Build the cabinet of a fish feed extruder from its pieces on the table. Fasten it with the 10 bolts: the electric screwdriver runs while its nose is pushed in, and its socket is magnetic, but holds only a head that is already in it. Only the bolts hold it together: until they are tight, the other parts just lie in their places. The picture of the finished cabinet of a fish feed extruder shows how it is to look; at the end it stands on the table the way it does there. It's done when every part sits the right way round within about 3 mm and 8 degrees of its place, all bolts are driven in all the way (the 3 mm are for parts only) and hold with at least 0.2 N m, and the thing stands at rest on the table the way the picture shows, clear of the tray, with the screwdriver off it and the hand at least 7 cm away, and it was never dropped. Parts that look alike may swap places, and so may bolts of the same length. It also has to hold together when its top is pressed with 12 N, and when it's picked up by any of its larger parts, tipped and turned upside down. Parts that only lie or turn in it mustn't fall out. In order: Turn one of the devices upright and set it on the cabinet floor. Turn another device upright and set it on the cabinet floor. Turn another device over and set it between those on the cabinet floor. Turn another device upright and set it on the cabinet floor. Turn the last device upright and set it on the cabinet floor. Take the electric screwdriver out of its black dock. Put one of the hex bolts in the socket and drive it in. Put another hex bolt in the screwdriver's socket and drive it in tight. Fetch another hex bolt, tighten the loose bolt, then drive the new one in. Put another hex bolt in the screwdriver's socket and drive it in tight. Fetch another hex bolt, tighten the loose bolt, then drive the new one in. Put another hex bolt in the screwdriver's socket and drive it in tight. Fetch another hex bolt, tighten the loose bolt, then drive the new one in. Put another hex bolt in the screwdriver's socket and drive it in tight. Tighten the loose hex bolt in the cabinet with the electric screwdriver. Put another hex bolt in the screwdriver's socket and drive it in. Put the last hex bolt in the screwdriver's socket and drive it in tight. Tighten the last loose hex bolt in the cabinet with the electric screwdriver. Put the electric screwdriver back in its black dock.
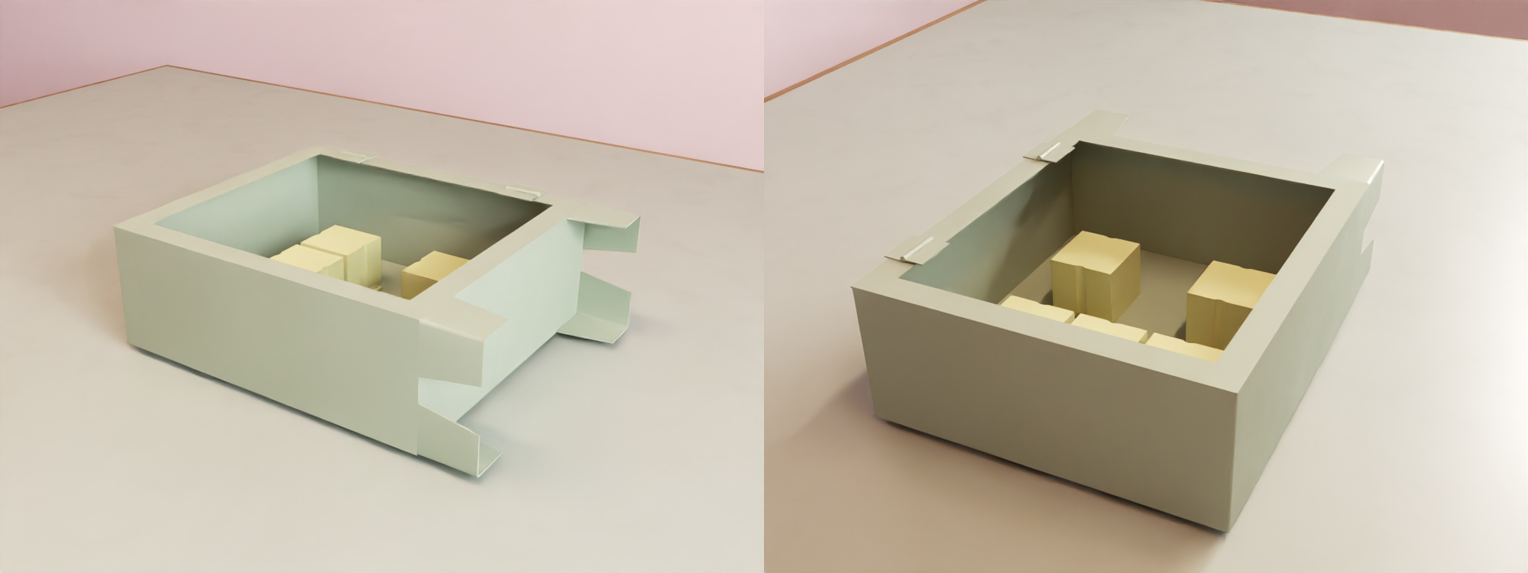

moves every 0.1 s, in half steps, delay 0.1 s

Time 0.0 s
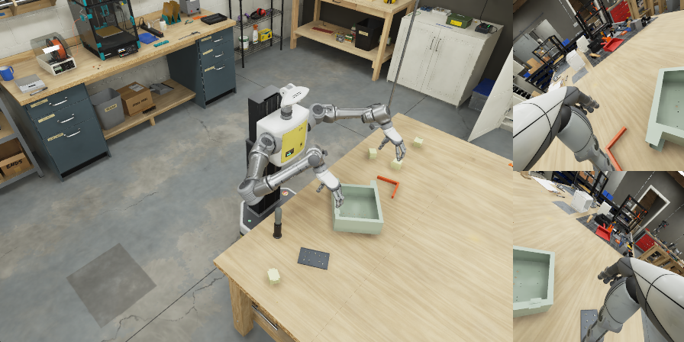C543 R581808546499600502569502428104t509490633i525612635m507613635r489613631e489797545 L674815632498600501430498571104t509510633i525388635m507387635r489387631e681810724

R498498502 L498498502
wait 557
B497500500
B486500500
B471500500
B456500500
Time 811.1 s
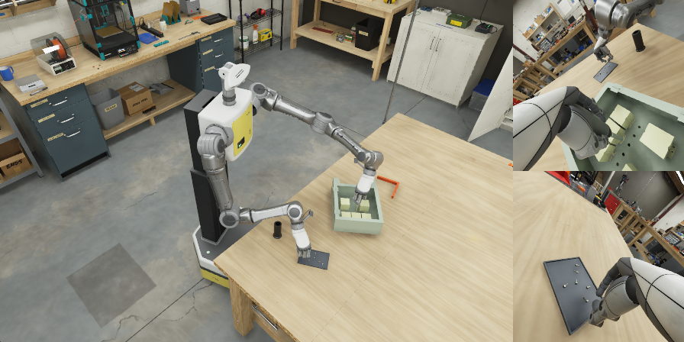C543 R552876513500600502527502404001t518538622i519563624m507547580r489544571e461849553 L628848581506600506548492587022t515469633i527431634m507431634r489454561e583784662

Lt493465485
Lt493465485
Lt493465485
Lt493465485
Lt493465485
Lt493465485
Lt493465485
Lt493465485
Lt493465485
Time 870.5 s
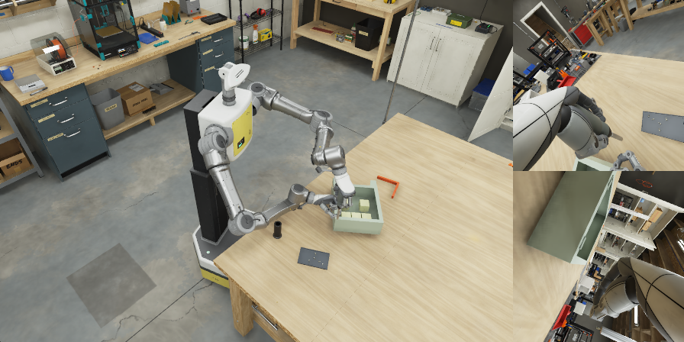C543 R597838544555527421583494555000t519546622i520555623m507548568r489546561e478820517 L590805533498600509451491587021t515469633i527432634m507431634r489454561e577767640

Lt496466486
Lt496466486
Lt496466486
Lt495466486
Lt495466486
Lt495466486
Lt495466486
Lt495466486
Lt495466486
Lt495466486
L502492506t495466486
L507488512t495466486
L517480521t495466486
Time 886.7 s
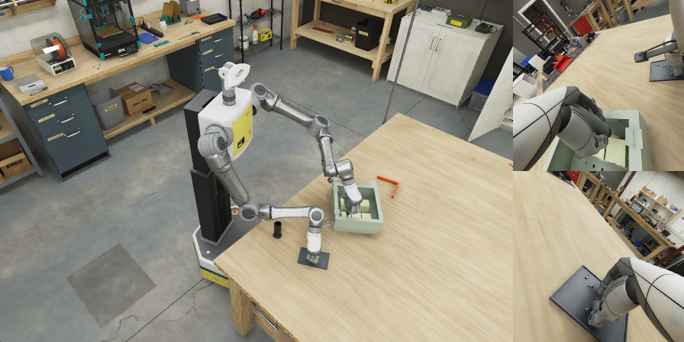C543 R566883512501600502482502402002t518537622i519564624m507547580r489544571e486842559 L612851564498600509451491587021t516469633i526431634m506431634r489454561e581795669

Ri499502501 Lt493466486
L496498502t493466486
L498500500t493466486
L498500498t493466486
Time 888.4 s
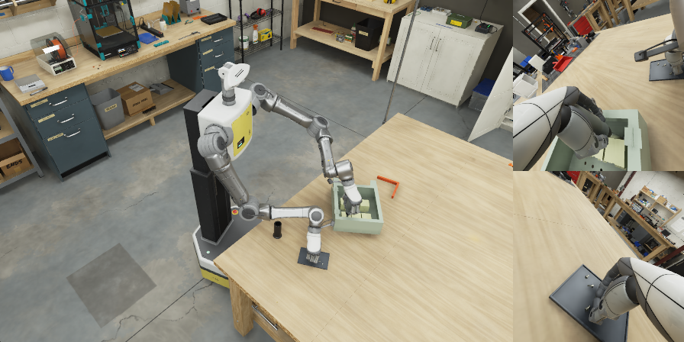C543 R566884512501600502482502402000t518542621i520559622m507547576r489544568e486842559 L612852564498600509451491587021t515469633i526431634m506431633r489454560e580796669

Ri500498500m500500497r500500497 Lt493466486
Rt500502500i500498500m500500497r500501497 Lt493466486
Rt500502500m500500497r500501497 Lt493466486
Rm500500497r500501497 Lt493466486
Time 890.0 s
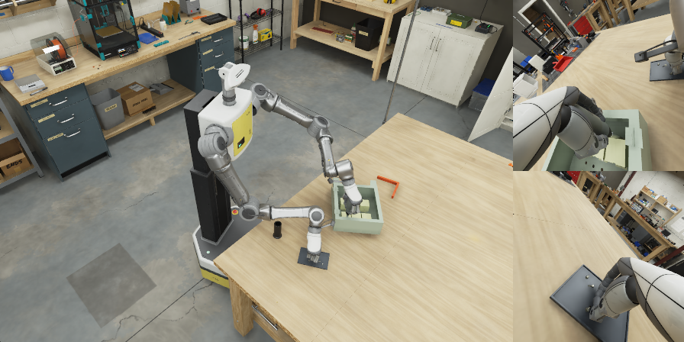C543 R566884512501600502482502402000t519544621i520557622m507548569r489546561e486842559 L613851564498600509451491587022t515469633i526431634m507431634r489454561e580796669

Lt493466485
Lt493466485
Lt493466485
Lt493466486
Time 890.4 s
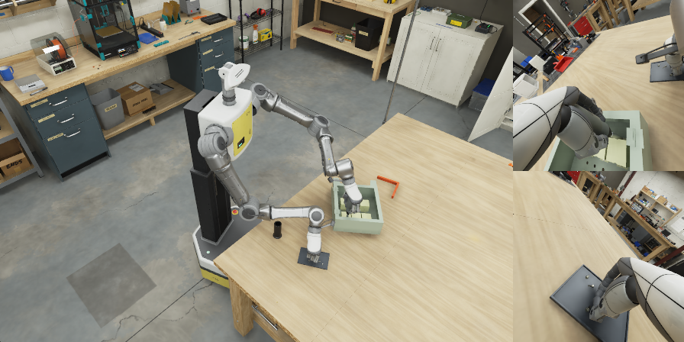C543 R566884512501600502482502402000t519544621i520557622m507548569r489546561e486842559 L613850564498600509451491587022t515469633i526431634m507431634r489454561e581795669

Lt493466486
Lt493466485
R498498502 Lt493466485
R498496502 Lt493466485i497516494
R498492502 Lt493466486
R498488502t500504499 Lt493466486
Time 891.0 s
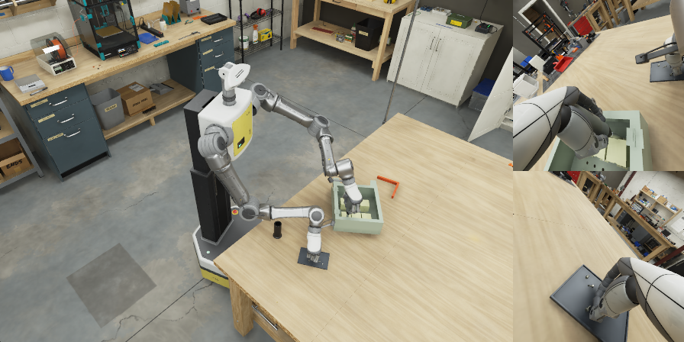C543 R566883512501600502482502402000t519544622i520557622m507548569r489546561e486842559 L613851564498600509451491587022t515469633i527431634m507431634r489454561e581795669

R498488502t500504499i501496499 Lt493466486
Rt500504499 Lt493466486
R498496500t500504498 Lt493466486
Rt500504498i500496498 Lt493466486
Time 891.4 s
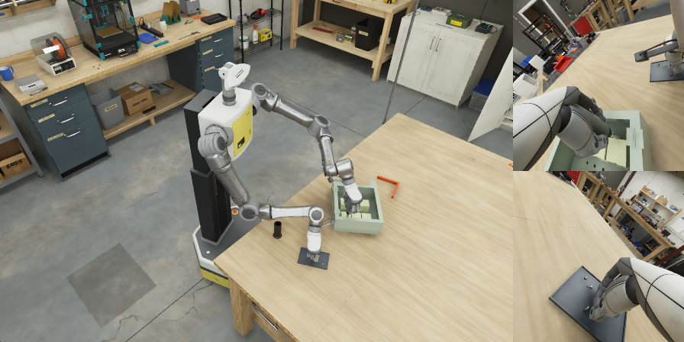C543 R566882512501600502482502402000t519544622i520556623m507548569r489546561e486842559 L613850564498600509451491587022t515469633i527431634m507431634r489454561e581795669

Rt500504498 Lt493466486
Rt500504498 Lt493466486i497515495
Lt493466486
Lt493466486
Lt493466486
Lt493466486
Lt493466486
Lt493466486
Lt493466486
Lt493466485m499516492
Rt500504498 Lt493466485
Rt500504498 Lt493466486
Rt500504498 Lt493466486
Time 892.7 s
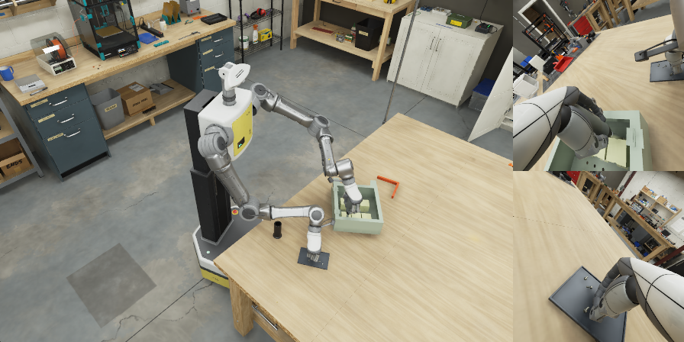C543 R566882512501600502482502402000t519544622i520556623m507548569r489546561e486842559 L613851564498600509451491587021t516469633i527432634m507430634r489454561e581795669

Lt493466486
Lt493466486
Lt493466486
Lt493466486
Lt493466486
Lt493466486
Lt493466486
Lt493466486
Lt493466486
Lt493466486
Lt493466486
Lt493466486
Lt493466486
Lt493466486
Lt493466485
Rt500504499 Lt493466485
Lt493466486
Rt500504498 Lt493466486
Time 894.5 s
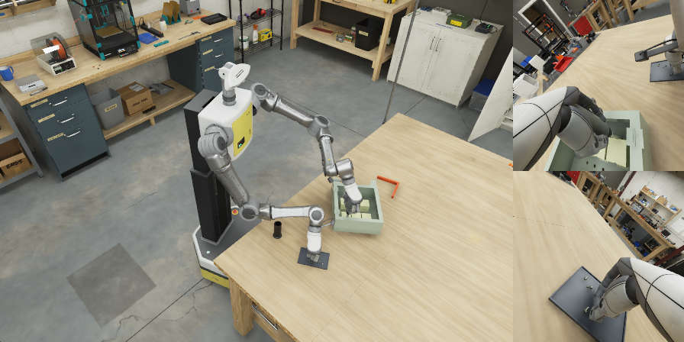C543 R566882512501600502482502402000t519544622i520556623m507548569r489546561e486842559 L613851564498600509451491587021t516469633i527432634m507430634r489454561e581795669

Rt500504498 Lt493466486
Rt500504498 Lt493466486
Rt500504498 Lt493466486
Rt500504498 Lt493466486
Rt500504498 Lt493466486
Rt500504498 Lt493466486
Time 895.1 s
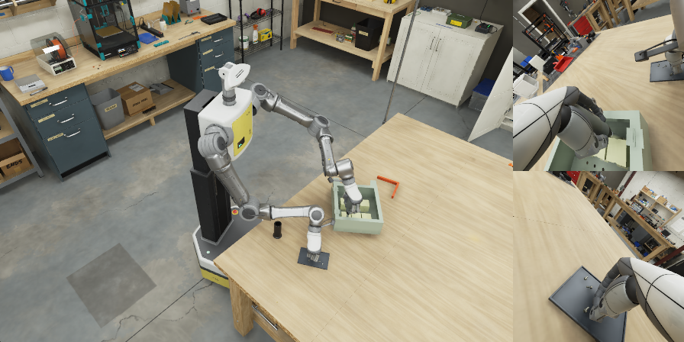C543 R566882512501600502482502402000t519544622i520556623m507548569r489546561e486842559 L613851564498600509451491587021t516469633i527432634m507430634r489454561e581795669

Rt500504499 Lt493466486
Rt500504499 Lt493466486
R498496502t500504498 Lt493466486
R498492502t500504498i501496497 Lt493466486
R498486502t500504498 Lt494466486
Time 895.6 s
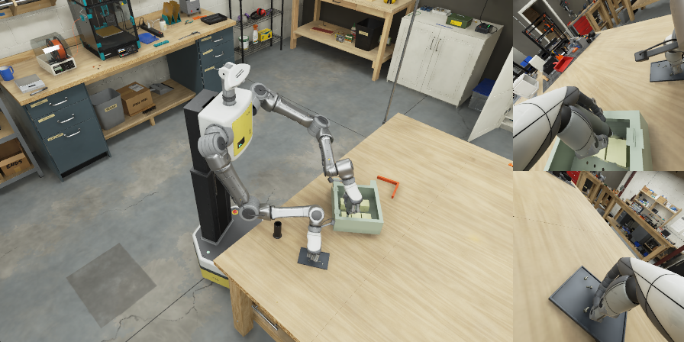C543 R566882512501600502482502402000t519544622i520556623m507548569r489546561e486842559 L613851564498600509451491587021t516469633i527432634m507430634r489454561e581795669

R500474500498498500500t500504499e504494488 Lt494466486
R502462500496496500500t500504499 Lt494466486e502492494
R508452498494488502500t500504499 L498494502t494466486
R516446497490478502500t500504499 L498488502t494466486
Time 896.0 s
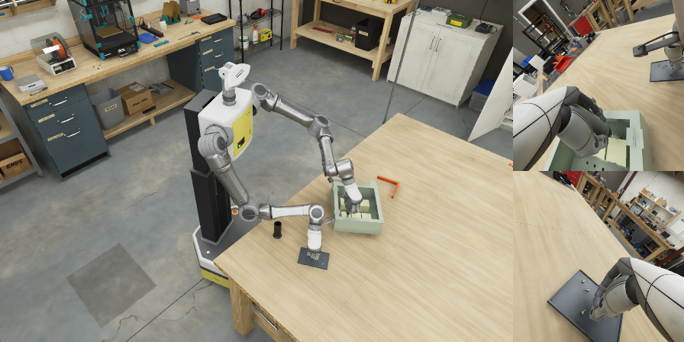C543 R566877512501600501484501401000t519544622i520556623m507548569r489546561e486841557 L613851564498600509451491587021t516469633i527432634m507430634r489454561e581794669

R528448495484466503500t500504499 L496482500t494466486
R534456495478458505500t500503499 L496474500t494466486
R538462498474452507500t500503498 L498464500t494466486
R538468500470448509500t500503498 L498456500t494466486
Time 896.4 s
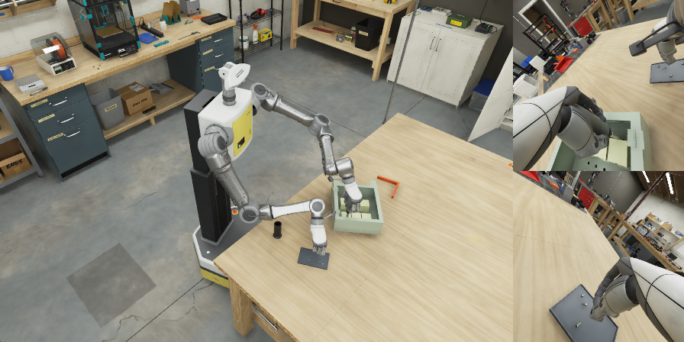C543 R572867510499599490506490401000t519545622i520557623m507548569r489546561e486840552 L612848564498600509451491587021t516469633i527432634m507431634r489454561e582793669

R540470506470446511500t500503499e490488456 L496448500t494466486
R538470512470446511500t500504499 L496440498t494466486
R535470515468448511500t500504499 L498434498t494466486
R533470519465450513500t500504499 L496430498t494466486
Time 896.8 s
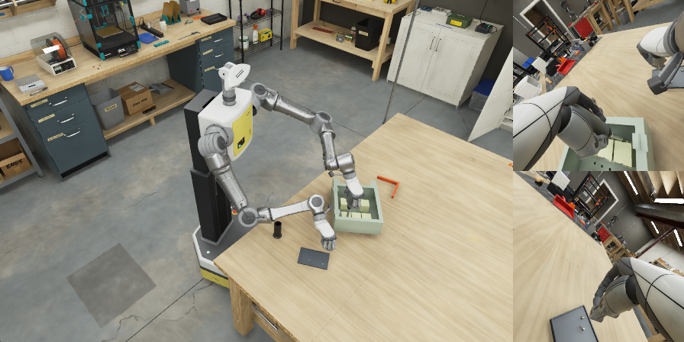C543 R581861510499595468543472414000t519544622i520556623m507548569r489546561e483838544 L612838564498600509451491587021t516469633i527432634m507431634r489454561e583788670

R529472525465450515500t500503499 L496428500t494466486
R527472531465450515500t500503499 L494428498t494466486e510456490
R525474533465452515500t500503499 L494428492500504500500t494466486
R523474535463452515500t500503499e496474460 L491430484500508500500t494466486
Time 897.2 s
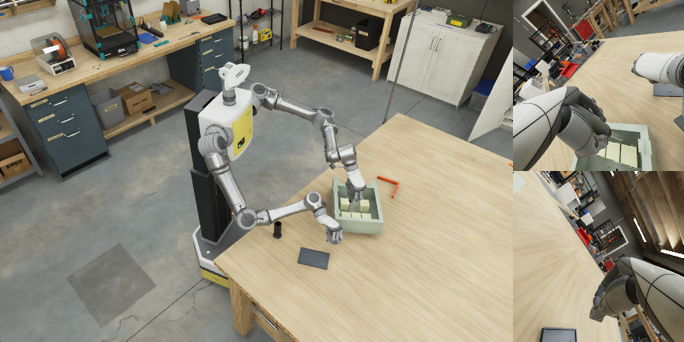C543 R588855513504584446572460444000t519545622i520557623m507548569r489546561e481835537 L612825563498600509451491587021t516469633i527432634m507431634r489454561e586781669

R518478539461454516500t500503499 L487434475502510502500t494466486
R516482543461454516500t500503499 L485434471502512500500t494466486
R514486547461454516500t500503499 L483436467500514500500t494466486
R510488548461456516500t500503499 L481436467500516500500t494466486m499517492
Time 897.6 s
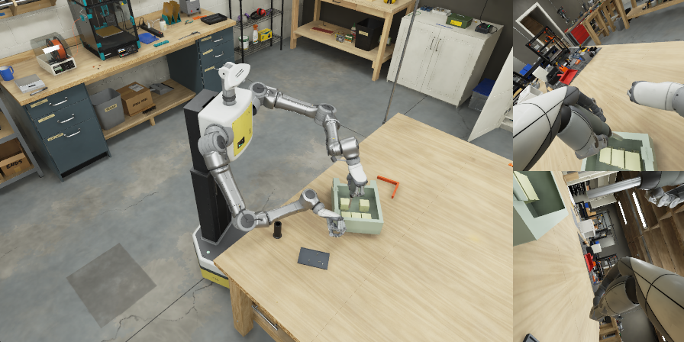C543 R593849520516567428590460482000t519545622i520556623m507548569r489546561e480830530 L610812558498599510457490590021t516469633i527432634m507431634r489454561e586772664

R506492552459456516500t500503499e499474466 L477442465500516500500t494466486
R504496554459456516500t500503499 L476448463500518500500t494466486
R502498554459456516500t500503499 L470460459498520500500t494466486
R498500554459458514500t500503499 L464470454498522500500t494466486
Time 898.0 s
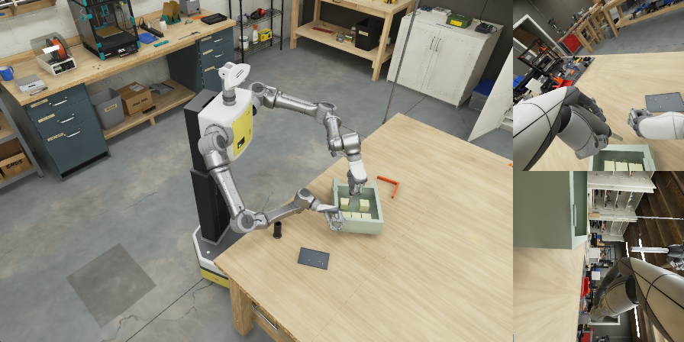C543 R596847531533547418593471521000t519545622i520556623m507548569r489546561e479826523 L606800551499599510468490594021t516469633i527432634m507431634r489454561e585765657

R496492552465464513500t500503499 L456484454498526500500t494466486i496515494
R494484542472470511500t500503499 L454494456500526500500t494466486
R495474530480478507500t500503499e509470476 L454506460500524500500t494466486
R497468518488486504500t500503499 L455516466498522500500t494466486
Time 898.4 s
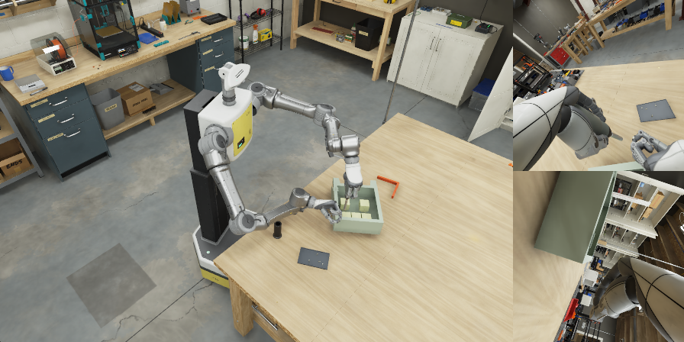C543 R597845541550530419586489550000t519545622i520556623m507548569r489546561e479821518 L598797541501599510485490598021t515469633i527432634m507431634r489454561e582762648

R500468510t500503499 L465522475498518498500t494466486
R500474506t500503499 L475524483498514500500t494466486
R500484504t500503499 L482520491498508500500t494466486
Rt500503499 L490514500t494466486
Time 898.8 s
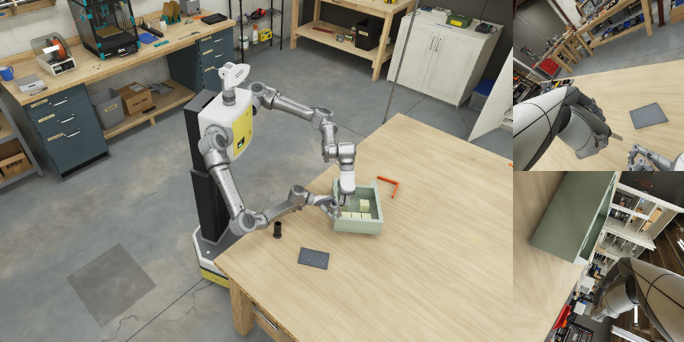C543 R597839543555527421583493555000t519545622i520556623m507548569r489546561e480817515 L591802535503600509498491600021t515469633i527432634m507431634r489454561e579764642

Rt500503499 L496506504t494466486
Rt500503499 L498500504t494466486
Rt500503499 Lt494466486
Rt500503499 Lt494466486
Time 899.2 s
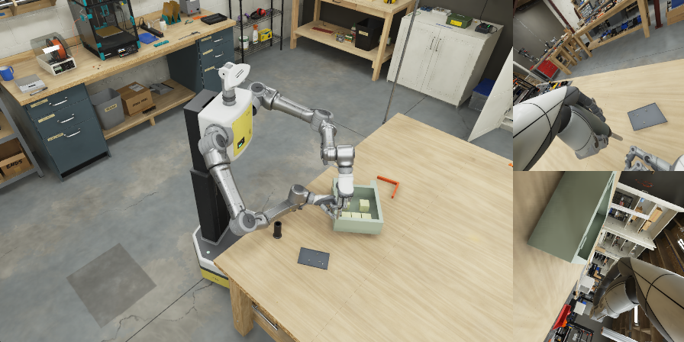C543 R597839543555527421583493555000t519545622i520556623m507548569r489546561e480817515 L590805534503600509500491600021t515469633i527432634m507431634r489454561e578766642

Rt500503499 Lt494466486
Rt500503499 Lt494466486
Rt500503499 Lt494466486
Rt500503499 Lt494466486
Rt500503499 Lt494466486
Rt500503499 Lt494466486
Rt500503499 Lt494466486
Rt500503499 Lt494466486
Rt500503499 Lt494466486
Rt500503499 Lt494466486
Rt500503499 Lt494466486
Rt500503499 Lt494466486
Rt500503499 Lt494466486
Rt500503499 Lt494466486
Rt500503499 Lt494466486
Rt500503499 Lt494466486
Rt500503499 Lt494466486
Rt500503499 Lt494466486
Rt500503499 Lt494466486
Rt500503499 Lt494466486
Rt500503499 Lt494466486
Rt500503499 Lt494466486
Rt500503499 Lt494466486
Rt500503499 Lt494466486
Rt500503499 Lt494466486
Rt500503499 Lt494466486
Rt500503499 Lt494466486
Rt500503499 Lt493466486
Rt500503499 Lt493466486
Rt500503499 Lt493466486
Rt500503499 Lt493466486i497515495
Rt500503499 Lt493466486
Rt500503499 Lt493466486
Rt500503499 Lt493466486
Rt500503499 Lt493466486
Rt500503499 Lt493466486
Rt500503499 Lt493466486
Rt500503499 Lt493466486
Rt500503499 Lt493466486
Rt500503499 Lt493466486
Rt500503499 Lt493466486
Rt500503499 Lt493466486
Rt500503499 Lt493466486
Rt500503499 Lt493466486
Rt500503499 Lt493466486
Rt500503499 Lt493466486
Rt500503499 Lt493466486
Rt500503499 Lt493466486
Rt500503499 Lt493466486
Rt500503499 Lt493466486
Rt500503499 Lt493466486
Rt500503499 Lt493466486
Rt500503499 Lt493466486
Rt500503499 Lt493466486
Rt500503499 Lt493466486
Rt500503499 Lt493466486
Rt500503499 Lt493466486
Rt500503499 Lt493466486
Rt500503499 Lt493466486
Rt500503499 Lt493466486
Rt500503499 Lt493466486
Rt500503499 Lt493466486
Rt500503499 Lt493466486
Rt500503499 Lt493466486
Rt500503499 Lt493466486
Rt500503499 Lt493466486
Rt500503499 Lt493466486
Rt500503499 Lt493466486
Rt500503499 Lt493466486
Rt500503499 Lt493466486
Rt500503499 Lt493466486
Rt500503499 Lt493466486
Rt500503499 Lt493466486
Rt500504499 Lt493466486
Rt500504499 Lt493466486
Rt500503499 Lt493466486
Rt500503499 Lt493466486
Rt500503499 Lt493466486
Rt500503499 Lt493466486
Rt500503499 Lt493466486
Rt500503499 Lt493466486
Rt500503499 Lt493466486
Rt500503499 Lt493466486
Rt500503499 Lt493466486
Rt500503499 Lt493466486
Rt500503499 Lt493466486
Rt500503498 Lt493466486
Rt500503498 Lt493466486
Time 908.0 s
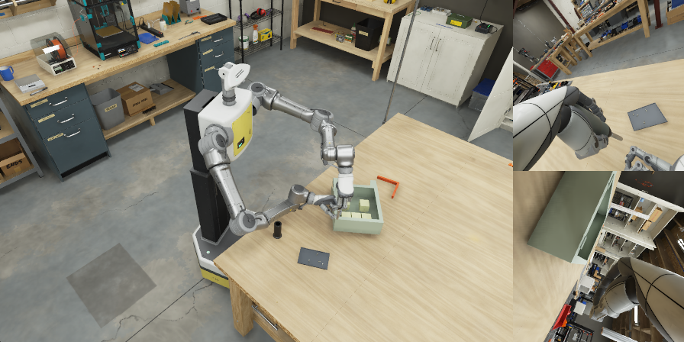C543 R597839543555527421583493555000t519545622i520557623m507548569r489546561e480817515 L590805534503600509500491600021t516469633i527432634m507431634r489454561e578766642

Rt500503499 Lt493466486
Rt500504499 Lt493466486
Rt500504499 Lt493466486
Rt500504499 Lt493466486
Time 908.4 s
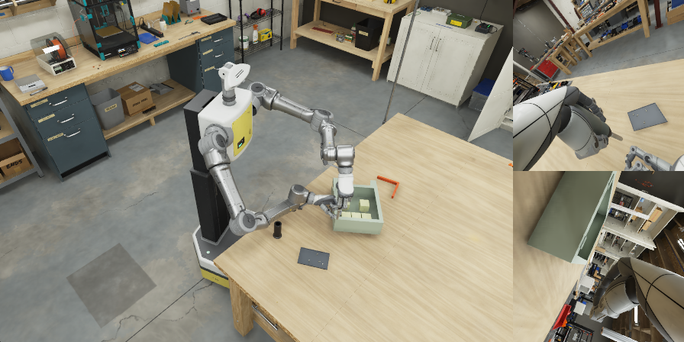C543 R597839543555527421583493555000t519545622i520556622m507548569r489546561e480817515 L590805534503600509500491600021t516469633i527432634m507431634r489454561e578766642

Rt500503499 Lt493466486
Rt500503499 Lt493466486
Rt500503498 Lt493466486
Rt500503498 Lt493466486
Rt500504499 Lt493466486
Rt500504499i501496498 Lt493466486
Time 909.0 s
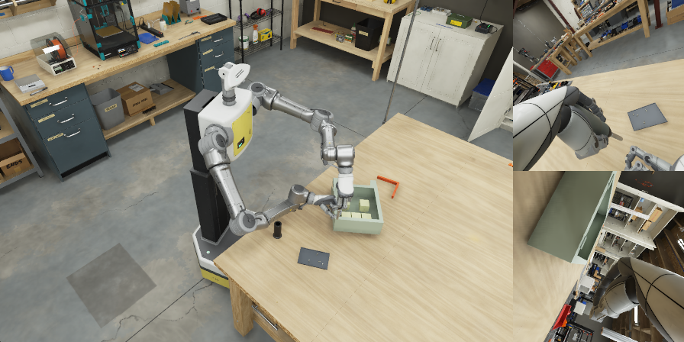C543 R597839543555527421583493555000t519544622i520556622m507548569r489546561e480817515 L590805534503600509500491600021t516469633i527432634m507431634r489454561e578766642

R496496498t500504499 Lt493466486
R492494490t500503499 L498494504500496500500t493466486
R487492479t499503499 L498494504500492500500t493466486
R481490471t499503499 L498496502500490500500t493466486
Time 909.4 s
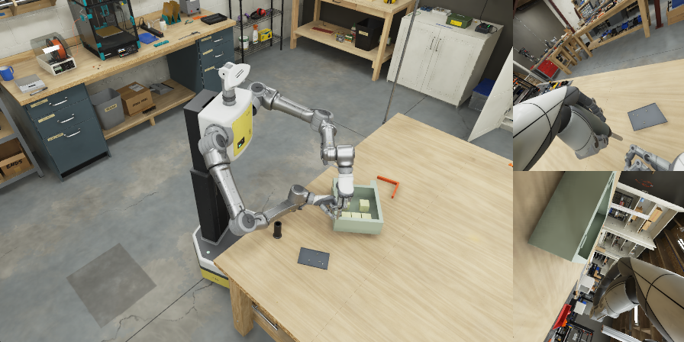C543 R596839542555527421583493555000t519545622i520556623m507548569r489546561e479816514 L590804534503600509499491600021t516469633i527432634m507431634r489454561e578766642

R481488467t499503499 L498496502500492500500t493466486
R483486469t499503499e483480477 Lt493466486
R487486479t499503499 Lt493466486
R492486490t499503499 L500496504t493466486
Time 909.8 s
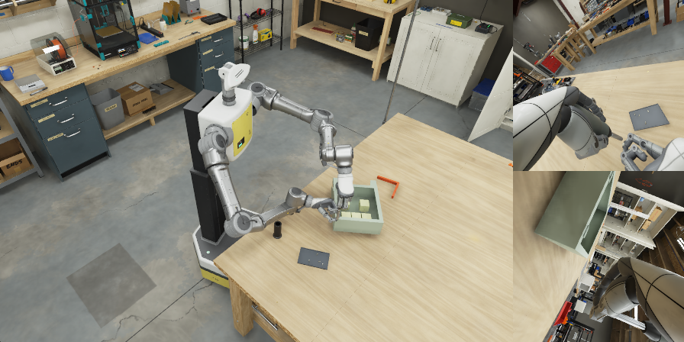C543 R593837536555527421583493555000t519545622i520556623m507548569r489546561e474813510 L590804534502600509493491599021t516469633i527432634m507431634r489454561e578766642

R498490500 Lt493466486
R500492502 Lt493466486
Lt493466486
Rt500503499 Lt493466486
